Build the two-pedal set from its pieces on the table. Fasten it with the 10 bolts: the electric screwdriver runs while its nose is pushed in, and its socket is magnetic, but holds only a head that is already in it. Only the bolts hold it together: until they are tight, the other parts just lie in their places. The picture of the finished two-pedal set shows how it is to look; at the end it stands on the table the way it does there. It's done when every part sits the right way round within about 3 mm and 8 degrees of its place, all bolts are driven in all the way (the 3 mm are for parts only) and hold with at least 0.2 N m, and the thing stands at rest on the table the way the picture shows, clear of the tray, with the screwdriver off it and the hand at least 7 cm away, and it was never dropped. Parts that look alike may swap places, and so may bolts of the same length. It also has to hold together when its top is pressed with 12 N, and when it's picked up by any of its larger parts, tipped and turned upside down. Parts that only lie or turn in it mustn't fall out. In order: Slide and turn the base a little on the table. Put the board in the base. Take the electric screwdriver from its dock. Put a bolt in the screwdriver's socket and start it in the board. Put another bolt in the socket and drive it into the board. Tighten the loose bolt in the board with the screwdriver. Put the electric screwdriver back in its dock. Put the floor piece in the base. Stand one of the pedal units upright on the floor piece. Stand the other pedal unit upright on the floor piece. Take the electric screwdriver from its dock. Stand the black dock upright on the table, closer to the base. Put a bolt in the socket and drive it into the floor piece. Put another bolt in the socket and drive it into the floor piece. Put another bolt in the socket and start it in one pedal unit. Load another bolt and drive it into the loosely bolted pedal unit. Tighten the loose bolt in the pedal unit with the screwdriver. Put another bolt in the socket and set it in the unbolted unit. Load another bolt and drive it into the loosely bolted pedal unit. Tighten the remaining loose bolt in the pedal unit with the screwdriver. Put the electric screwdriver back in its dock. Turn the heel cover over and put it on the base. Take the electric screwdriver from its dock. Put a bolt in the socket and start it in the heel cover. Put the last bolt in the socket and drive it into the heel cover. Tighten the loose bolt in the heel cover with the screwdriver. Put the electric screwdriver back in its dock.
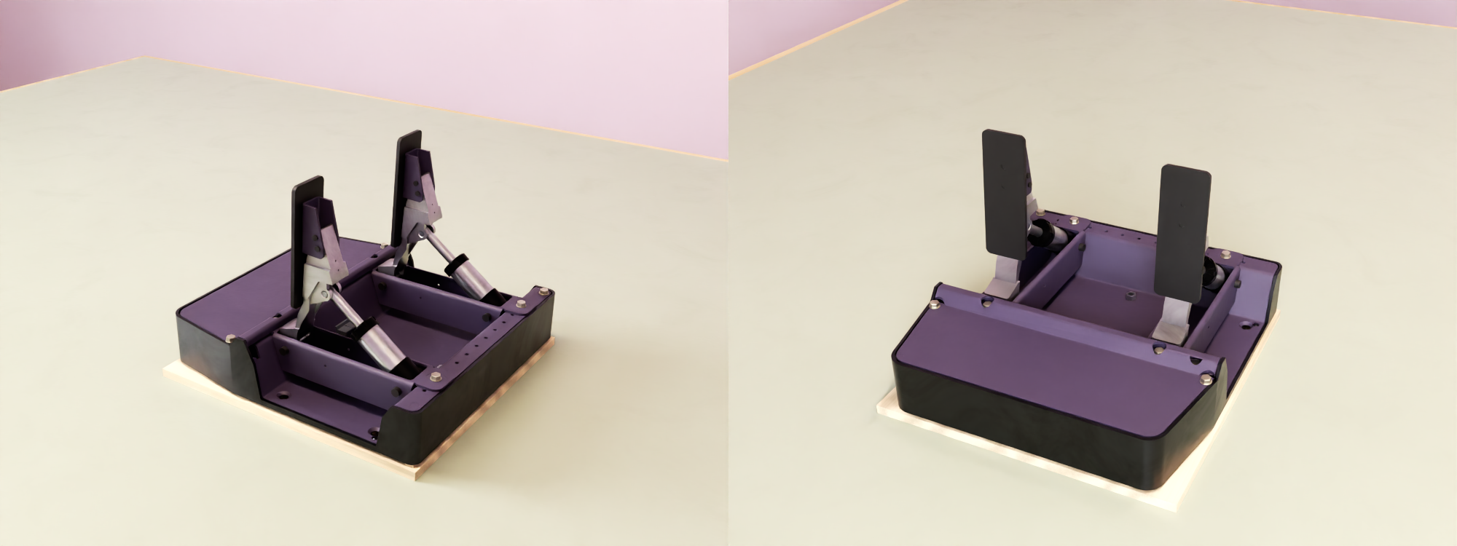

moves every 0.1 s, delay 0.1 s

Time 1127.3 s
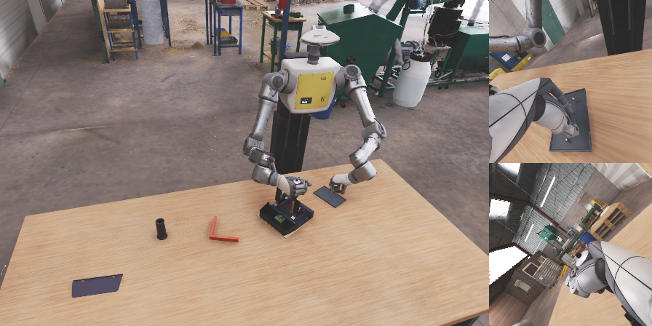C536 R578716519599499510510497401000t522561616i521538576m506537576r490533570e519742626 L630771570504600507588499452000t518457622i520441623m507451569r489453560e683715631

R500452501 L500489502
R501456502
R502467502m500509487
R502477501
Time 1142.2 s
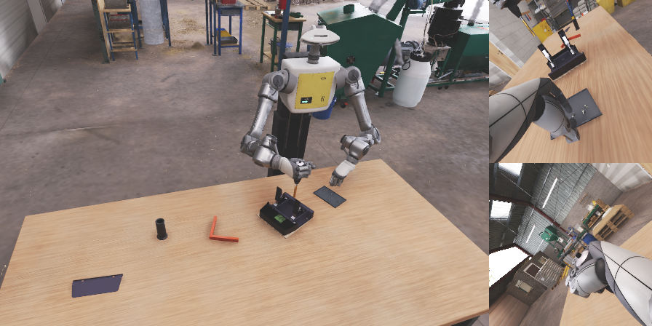C536 R578694519599499510510497401000t522561616i521538576m506537576r490533570e516735619 L630768582494600506573500568005t517464622i518434623m507453580r489457571e697742666

Rm500509487
hold
hold
hold
hold
Ri500508484
hold
Rm499509487
Rr500511489
hold
hold
hold
hold
Rr499511489
Rm500509488
Ri501508484
hold
hold
hold
hold
Rm501509487
hold
hold
hold
hold
hold
hold
Rm500509487
hold
hold
hold
hold
hold
hold
hold
Rm499509488
hold
hold
hold
hold
hold
hold
Rm500509487
hold
hold
hold
hold
hold
hold
hold
Rm501509488
hold
Rr499511489
hold
hold
hold
Rm500509487
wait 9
Rm499509488
hold
hold
hold
hold
hold
Rr499511490
Rm500509487
hold
hold
Ri501508485
hold
hold
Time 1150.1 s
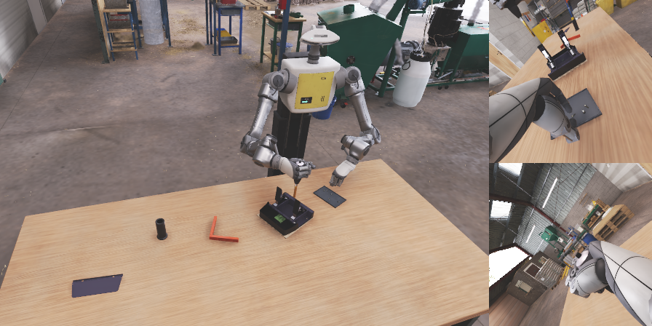C536 R578694519599499510510497401000t522561616i521538576m506537576r490533570e516735619 L630768582494600506573500569005t517464622i518434623m507453580r489457571e697742666

hold
Rm501509487
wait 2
Rr499511489 L501497502
L501495501
L501493501
L501492500500499500500
L500491499
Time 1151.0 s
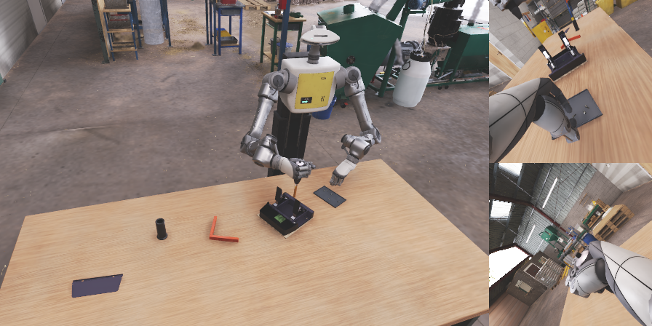C536 R578694519599499510510497401000t522561616i521538576m506537576r490533570e516735619 L630766582494600506573500569005t517464622i518434623m507453580r489457571e697742665

Rm500509487 L498493497500497500500
L496498495500493500500
L495503492500491500500
L494507491500490500500
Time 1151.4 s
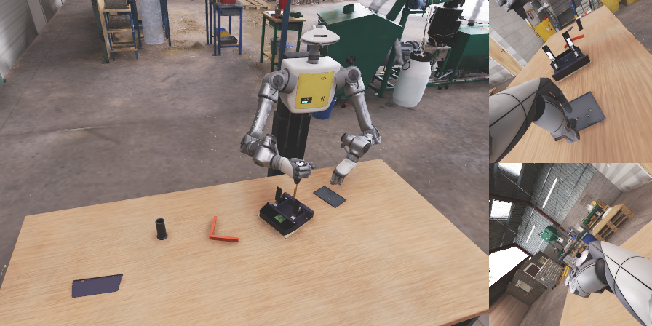C536 R578694519599499510510497401000t522561616i521538576m506537576r490533570e516735619 L629764580494600506569500572005t517464622i518434623m507453580r489457571e695742664

Ri501508484 L494508492500491500500
L495506495500493500500
L498503497500496500500
hold
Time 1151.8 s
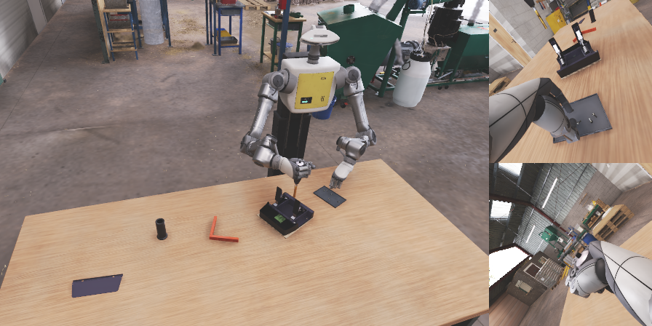C536 R578694519599499510510497401000t522561616i521538576m506537576r490533570e516735619 L626768576493600506559499581005t517464622i518434623m507453580r489457571e689744664

Rm499509488
L500499501499500500500
hold
hold
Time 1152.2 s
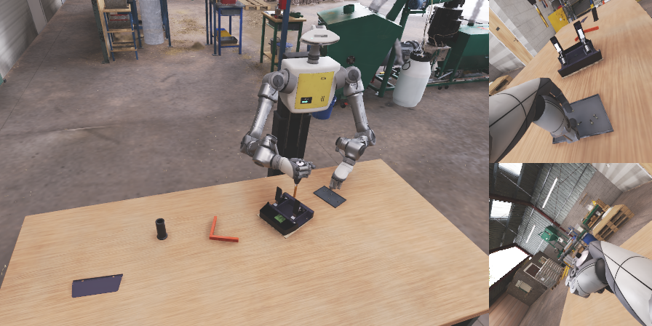C536 R578694519599499510510497401000t522561616i521538576m506537576r490533570e516735619 L626768576493600506558499581005t517464622i518434623m507453580r489457571e689744664

hold
hold
Rm500509487
hold
hold
hold
hold
hold
hold
hold
Rm501509488
hold
hold
hold
hold
hold
hold
Rm500509487
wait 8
Rm499509487
L501500502
L501505501500499500500
L501512501
L500519500500499500500
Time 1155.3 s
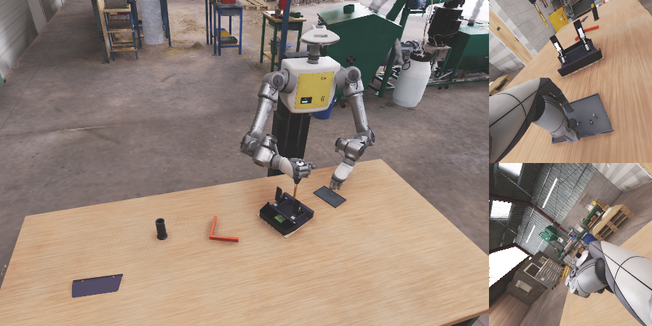C536 R578694519599499510510497401000t522561616i521538576m506537576r490533570e516735619 L626769575493600506558499582005t517464622i518434623m507453580r489457571e689744664

L499521500499498500500
L500516500
Rm500509488 L500509501
hold
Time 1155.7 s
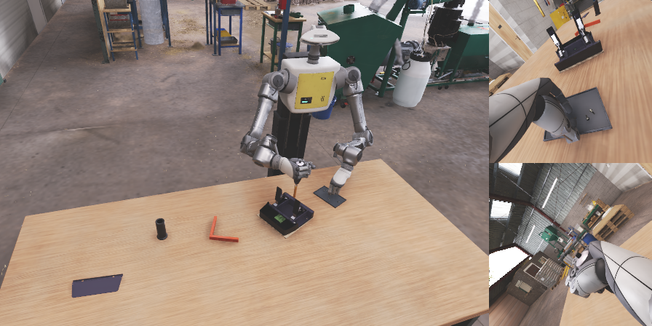C536 R578694519599499510510497401000t522561616i521538576m506537576r490533570e516735619 L626777575493600505556500583005t517464622i518434623m507453580r489457571e687746667

L500500501
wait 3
Rr500511489
Rm501509487
L500501501
L500503501
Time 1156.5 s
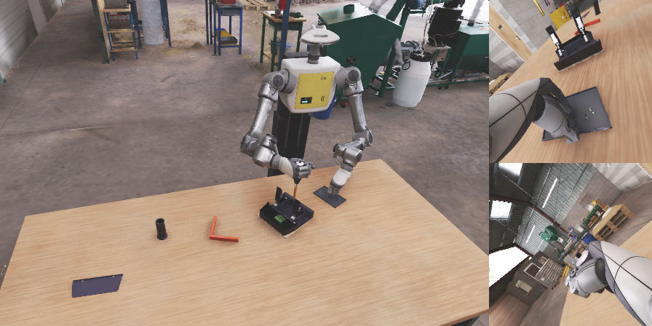C536 R578694519599499510510497401000t522561616i521538576m506537576r491533570e516735619 L625778575493600505556500583005t517464622i518434623m507453580r489457571e687747667

L500504501
L501504502
L501502502
Ri500508484r499511489
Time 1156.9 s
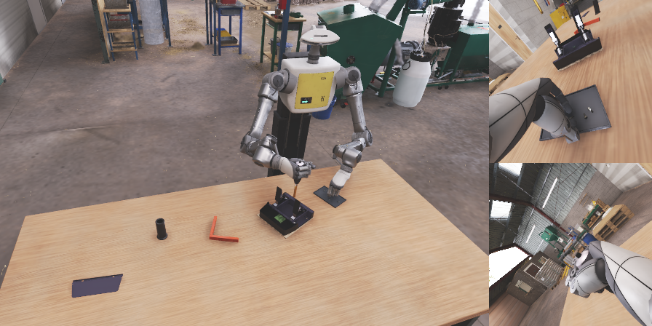C536 R578694519599499510510497401000t522561616i521538576m506537576r491533570e516735619 L625780575493600505556500583005t517464622i518434623m507453580r489457571e687747668

Rm500509487
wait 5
Rm499509488
hold
L500500501
Lt500498500i500503500
Rr499511490 L501499501t500497499i500502499
Lt501494498i501505498m500500497r500500497
Rm500509487 Lt500492497i501507497
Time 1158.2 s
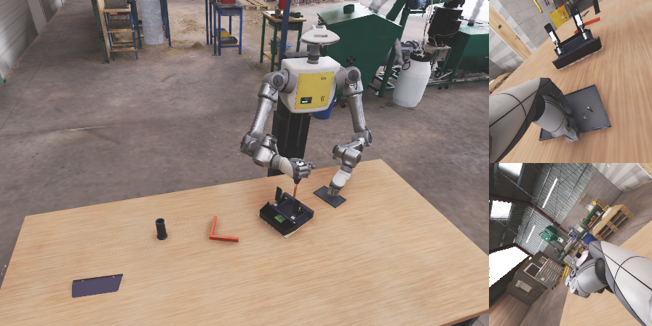C536 R578694519599499510510497401000t522561616i521538576m505537576r490533570e516735619 L625780575493600505556500583002t518462622i519436623m507453579r489457571e687747668

Ri501508484 Lt500495499i501505499m500500496r500500497
Lt500496499i501504499m500500497r500500497
Lt500497500i501503500m500500497r500500497
Lt500496499i500503499m500500497r500500497
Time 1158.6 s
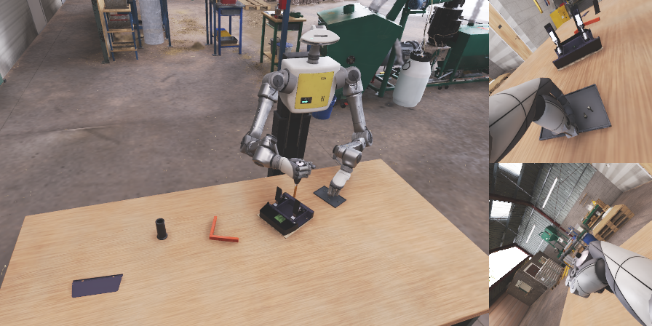C536 R578694519599499510510497401000t522561616i521538576m506537576r490533570e516735619 L625780575493600505556500583000t519456620i520442621m507453574r489456566e687747668

L500500501t500499500i500501500m500500497r500499497
Rr499511489 Lm500500497
Rm501509487 Li500501500m500499499r500498499
L501499501r500499500
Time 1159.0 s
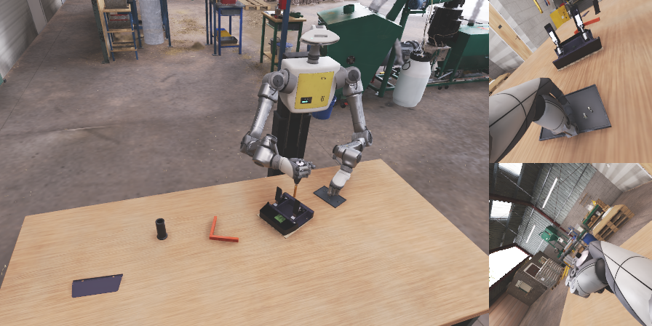C536 R578694519599499510510497401000t522561616i521538576m506537576r490533570e516735619 L625780575493600505556500583000t519456620i520442622m507453571r489455563e687747668

Lt500498500i500502499
Lt500497500i501503499r500500499
Lt500497500m500500499
Lt500496499i500504499m500500498r500499498
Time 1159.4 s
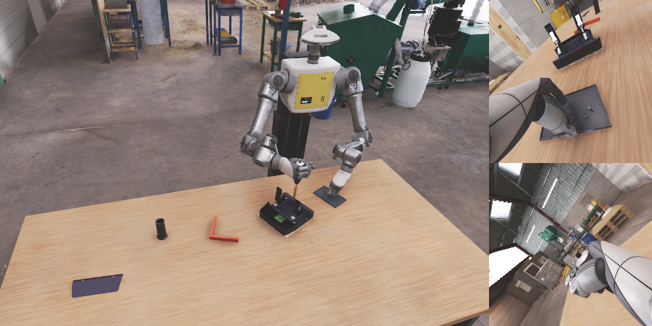C536 R578694519599499510510497401000t522561616i521538576m506537576r490533570e516735619 L625780575493600505556500583000t519455621i520442622m507452571r489455563e687747667

Lt500495498i500505498
Rm500509487 Lt500495498m500500498e503497497
Lt500495498r500500499
Lt500495499
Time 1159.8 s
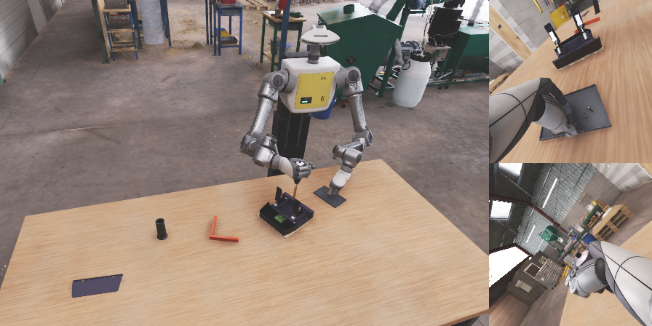C536 R578694519599499510510497401000t522561616i521538576m506537576r490533570e516734619 L625780575493600505556500583000t519455621i520442622m507452568r489454561e688747667

L500496501t500496499i501504498
L500492501t500496499
L500489501i501504499
L501489501i500503499
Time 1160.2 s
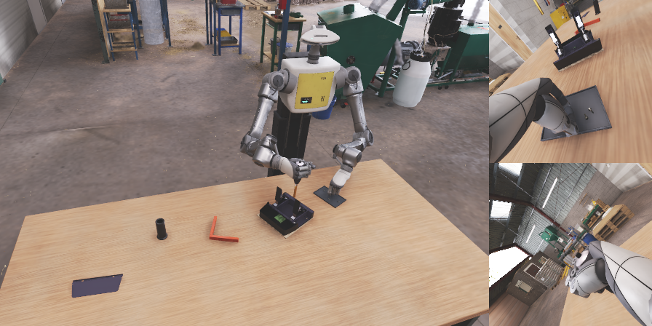C536 R578694519599499510510497401000t522561616i521538576m506537576r490533570e516734619 L625778575493600505556500583000t519455621i520443622m507452568r489454560e688746667

L501492501t500497499
Lm500499500
Lt500496499i500504499
L500499502
